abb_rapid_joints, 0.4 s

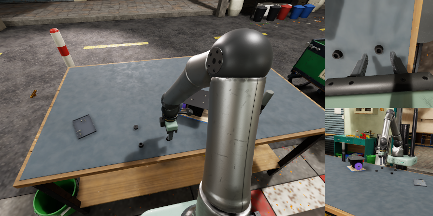R joints 15 24 20 125 -15 33 -73, 447 21 57, 0 0 -100, -100 0 0, 50. Torso joints 441. Base. Camera 12 135 694, 69 -13 -71, -18 -98 0
MoveAbsJ [14.7,24.4,20.3,124.8,-15.4,33.0,-73.4], vmax, fine, tool0;
g_MoveTo 49.8;
Set_torso [440.5];
Set_base [0.0,0.0,0.0];

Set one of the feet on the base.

MoveAbsJ [14.1,25.4,19.8,124.9,-16.0,32.0,-72.7], vmax, fine, tool0;
g_MoveTo 45.3;
